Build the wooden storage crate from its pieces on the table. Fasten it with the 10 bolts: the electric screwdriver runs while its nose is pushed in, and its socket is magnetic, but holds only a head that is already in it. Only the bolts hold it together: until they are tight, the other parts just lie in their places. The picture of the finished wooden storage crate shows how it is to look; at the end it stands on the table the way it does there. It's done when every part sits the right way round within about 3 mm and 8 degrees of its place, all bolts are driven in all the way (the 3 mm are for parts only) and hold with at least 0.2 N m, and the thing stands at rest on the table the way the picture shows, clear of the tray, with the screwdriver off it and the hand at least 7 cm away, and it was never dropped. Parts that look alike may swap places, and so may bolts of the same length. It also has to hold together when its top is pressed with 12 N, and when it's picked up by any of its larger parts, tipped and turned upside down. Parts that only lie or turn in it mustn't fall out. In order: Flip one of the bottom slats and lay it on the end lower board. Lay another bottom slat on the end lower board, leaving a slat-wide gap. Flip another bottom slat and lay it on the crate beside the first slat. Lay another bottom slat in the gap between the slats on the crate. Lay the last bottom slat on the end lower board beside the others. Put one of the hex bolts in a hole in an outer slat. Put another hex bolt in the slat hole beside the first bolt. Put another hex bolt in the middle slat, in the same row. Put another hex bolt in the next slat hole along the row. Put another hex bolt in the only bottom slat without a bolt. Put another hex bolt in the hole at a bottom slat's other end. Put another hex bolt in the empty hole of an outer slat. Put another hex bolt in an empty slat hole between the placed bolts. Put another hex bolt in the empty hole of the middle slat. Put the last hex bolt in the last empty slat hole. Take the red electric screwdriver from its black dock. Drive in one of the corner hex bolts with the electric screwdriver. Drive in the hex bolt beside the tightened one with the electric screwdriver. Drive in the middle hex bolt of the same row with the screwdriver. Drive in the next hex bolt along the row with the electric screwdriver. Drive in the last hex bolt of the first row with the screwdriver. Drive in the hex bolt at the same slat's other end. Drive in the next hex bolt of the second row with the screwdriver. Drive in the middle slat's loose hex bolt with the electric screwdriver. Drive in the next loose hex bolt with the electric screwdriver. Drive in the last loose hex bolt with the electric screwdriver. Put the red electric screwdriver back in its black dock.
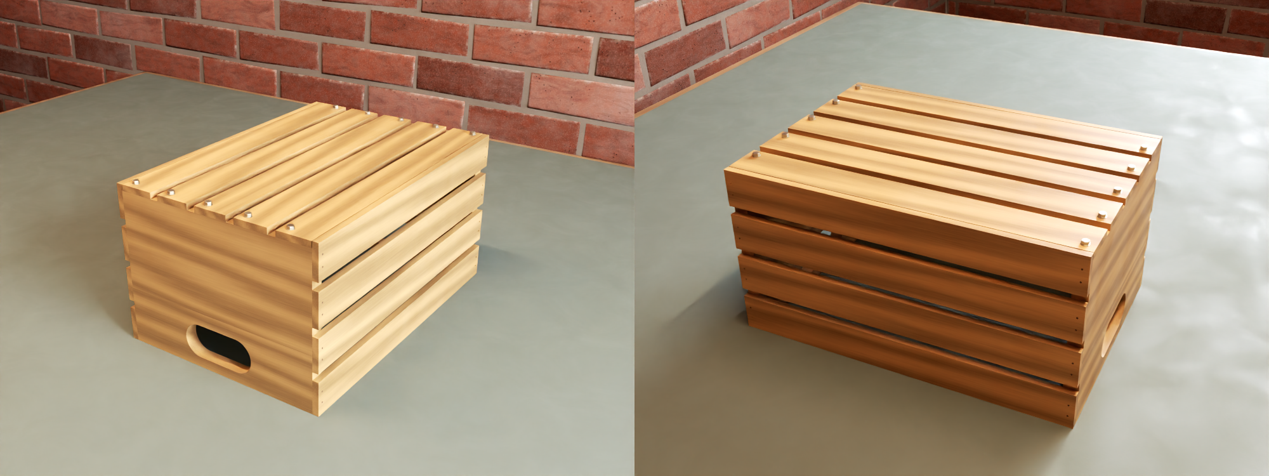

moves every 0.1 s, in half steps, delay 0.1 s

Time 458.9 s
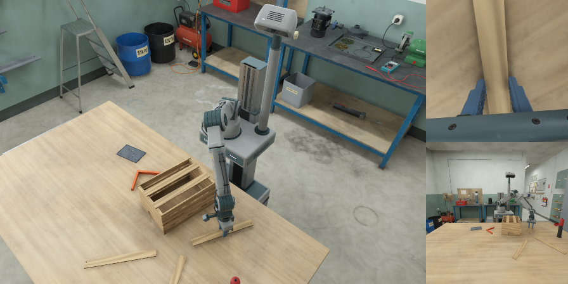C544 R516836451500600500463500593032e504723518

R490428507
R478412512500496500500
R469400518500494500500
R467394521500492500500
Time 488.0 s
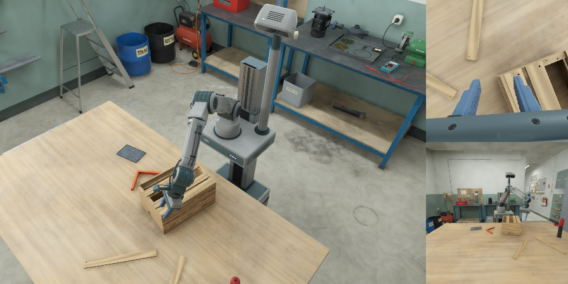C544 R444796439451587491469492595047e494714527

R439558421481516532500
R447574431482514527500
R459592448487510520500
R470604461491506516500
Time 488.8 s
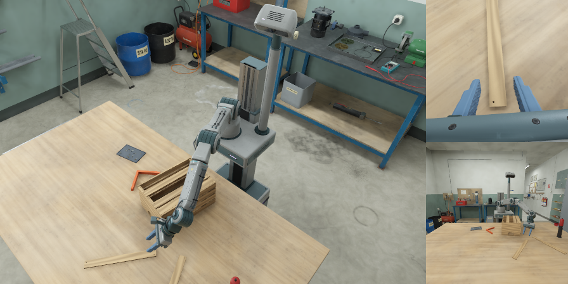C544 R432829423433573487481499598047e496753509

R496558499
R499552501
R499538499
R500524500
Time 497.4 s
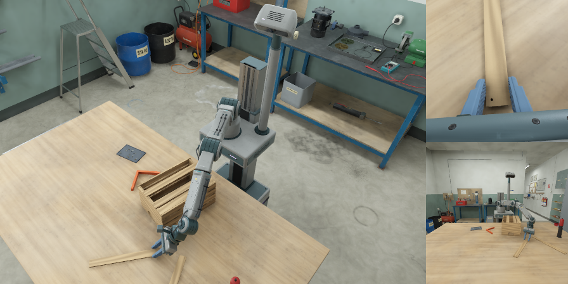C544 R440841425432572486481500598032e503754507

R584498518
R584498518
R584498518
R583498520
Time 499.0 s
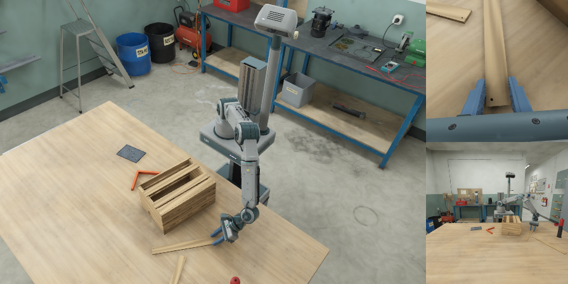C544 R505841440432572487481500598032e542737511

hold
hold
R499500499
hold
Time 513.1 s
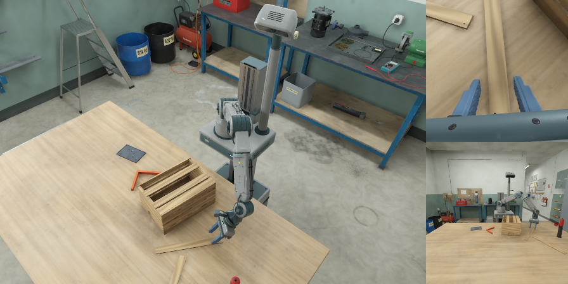C544 R498833439449585490481500598047e522727513

R436494489508500453500
R436496489507500454496
R439494489506500456500
R442494489507500457500
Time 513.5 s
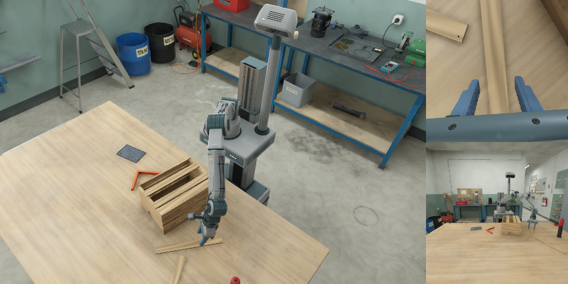C544 R486832436477597496481500598046e498731515

R450504492506500464500
R464522494505500474500
R483536495502500486500
R493544496
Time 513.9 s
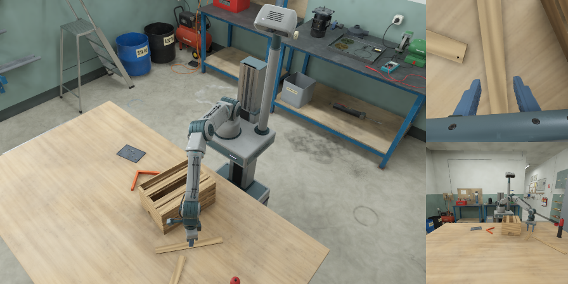C544 R477834435499600500481500598046e487742515

R499538499
R501526499
R500512500
R500508503
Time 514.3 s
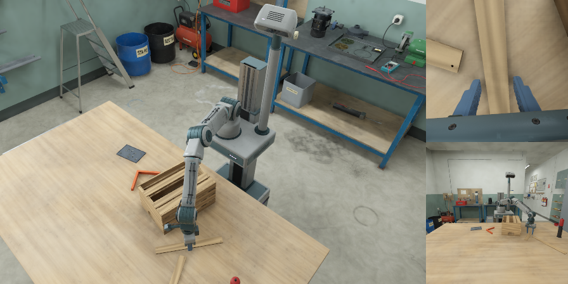C544 R476841434500600500481500598046e487746514

hold
hold
R500500500
hold
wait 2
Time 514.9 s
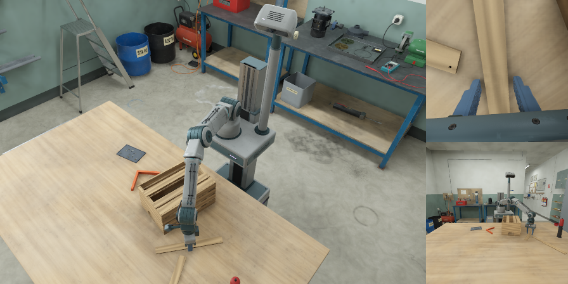C544 R476842435500600500481500598046e487746514

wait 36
R500500500500500500460
R500500500500500500460
R501500501500500500460
R501500501500500500490
R500500500500500500490
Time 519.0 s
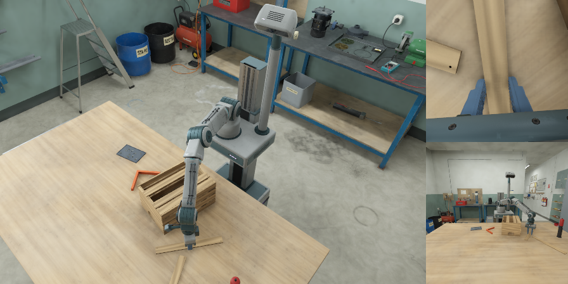C544 R477842435500600500481500598032e487746514

R500500500500500500490
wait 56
R500494500
R501476499
R501456501
R499436504
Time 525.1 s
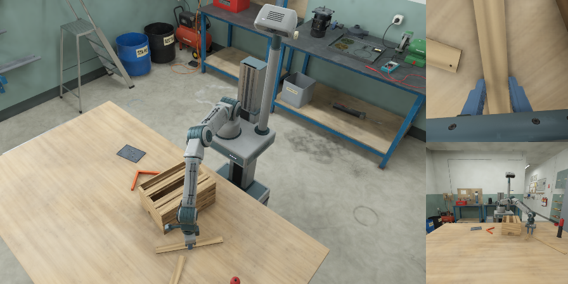C544 R477838435500600500481500598032e487743515

R496422507500498500500
R496404510
R496392516501496499500
R495386526501494499500
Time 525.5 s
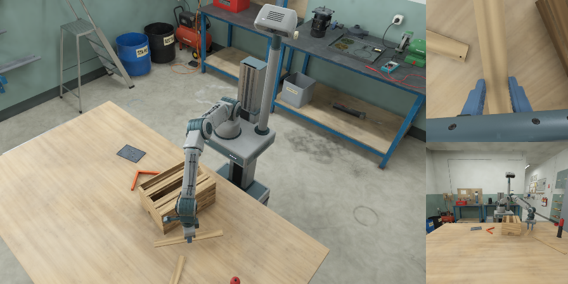C544 R476820437500600500480500598032e487732519

R490392537500492500500
R486402553500488500500
R480414571500482500500
R473434590501478499500
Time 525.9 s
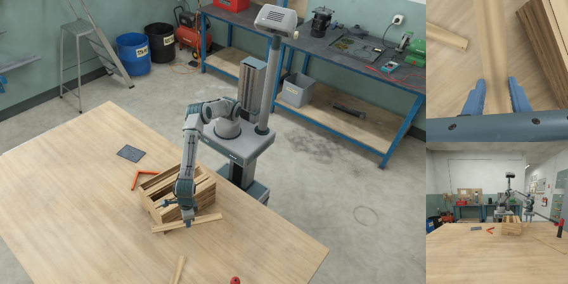C544 R473800447500600499471501596032e485715531

R469454606501476499500
R467476614503474500500
R467488617501472501500
R466498616500472500500
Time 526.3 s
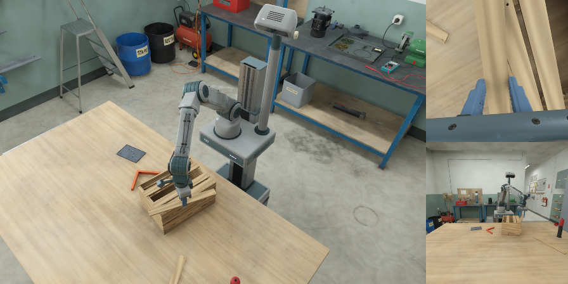C544 R468793466500600500457500590032e481700548

R467500611501474499500
R469500603501476499500
R476506584501480499500
R485522554500488500500
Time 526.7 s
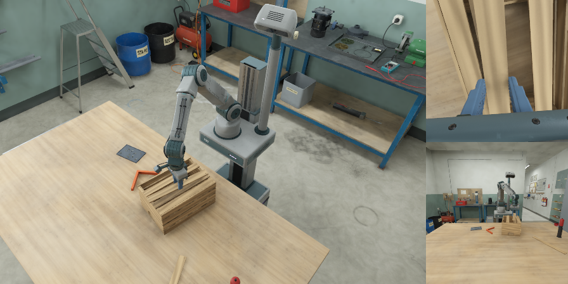C544 R461793487500600500441500581032e480692563

R491536527500494500500
R496540507
R497530500
R499516499
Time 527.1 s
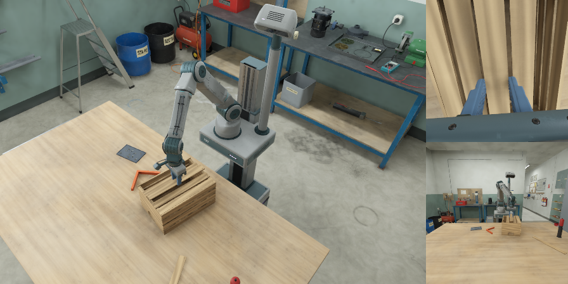C544 R460800492501600500438500578032e478693564

hold
hold
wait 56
R500502500
R501506501501498501500
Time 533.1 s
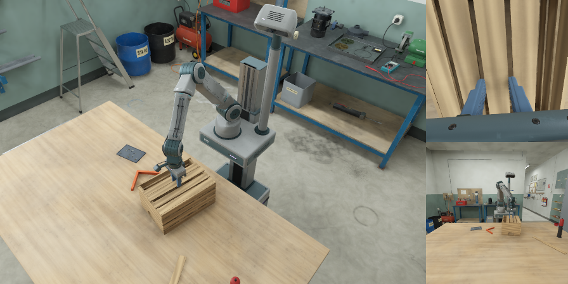C544 R459801492501600500438500579032e478693563

R501508501
R501508499
hold
hold
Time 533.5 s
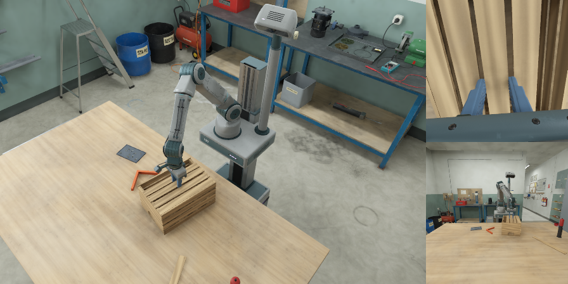C544 R460803492500600501437500578032e478694562

hold
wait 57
R500500503
R500500503500502500500
hold
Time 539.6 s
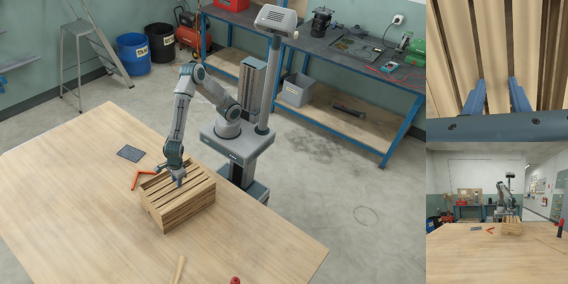C544 R460803492500600500438500578032e478694562

hold
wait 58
R500500500500500500515
R500500500500500500510
hold
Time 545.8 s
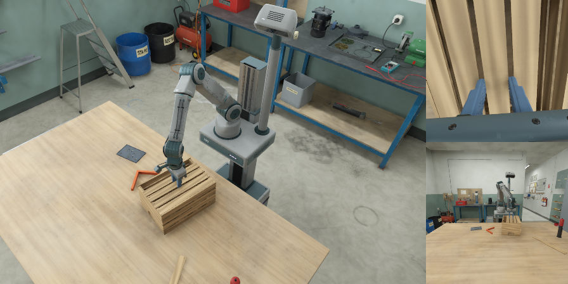C544 R460803492500600500438500579047e478694562

hold
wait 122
R500496500
R499478499
R500462489497496500500
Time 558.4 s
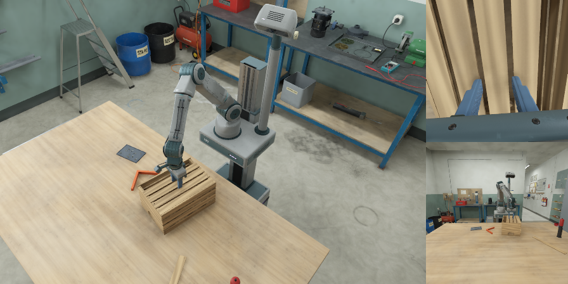C544 R460801492500600501438500579042e478693563

R503458465493490502500
R505468436489484503500
R510482408483478506500
R512490388479474508504
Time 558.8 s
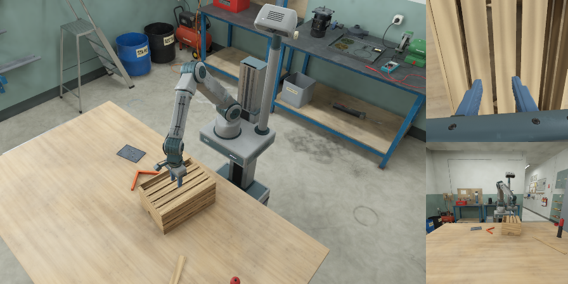C544 R461795481498600493430504572042e479694561

R512494377478472509500
R510496372479472511500
R511500374478472512500
R513508375478472512500
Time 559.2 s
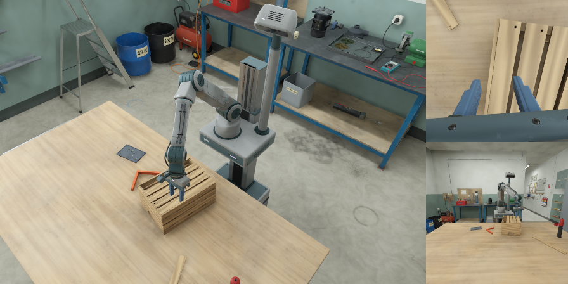C544 R463794456494597478417508556046e477702550

R513524381479472513500
R512544388481474515504
R510566402482478513500
R509582418483482512497
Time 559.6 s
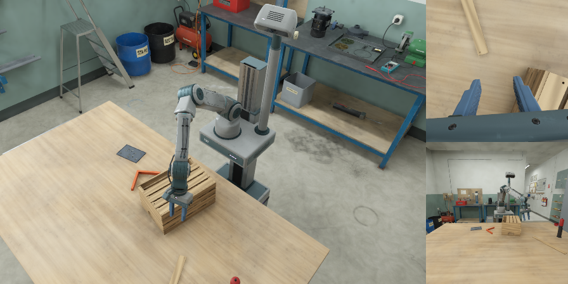C544 R466802434491593465408506539050e477714536

R508594430485484510500
R506598438488486510500
R504598440489488509500
R504592443490488510500
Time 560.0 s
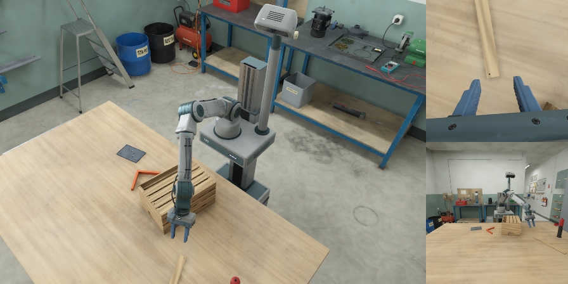C544 R467818422489590457405503530047e478729525

R506582456492490509500
R505570472495494506500
R501560487
R500552494
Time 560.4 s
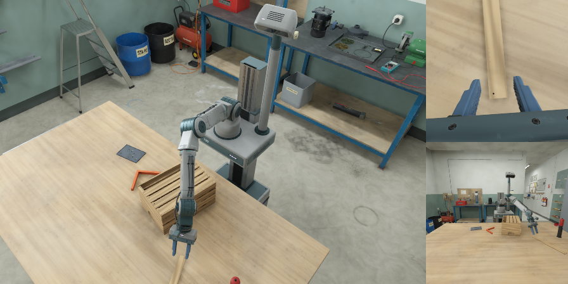C544 R468834414488587452403500525047e480742519

R500538500
R500524500
R499512501
R500506500
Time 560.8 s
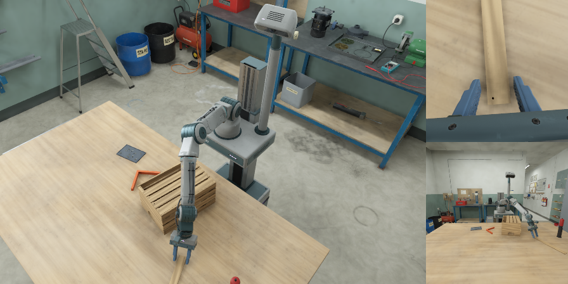C544 R468841413488587452403500525047e480745517

hold
hold
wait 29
R500500500500500500460
R500500500500500500460
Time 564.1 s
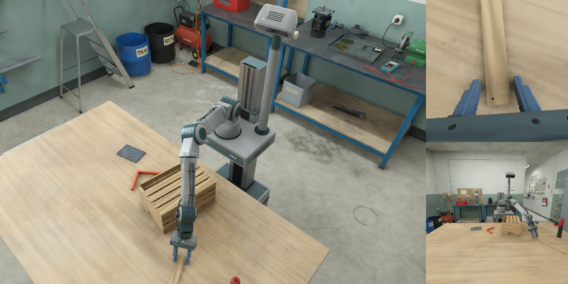C544 R468841413488587452403500525047e481745517

R500500500500500500465
hold
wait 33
R502500504
R512500517500504500500
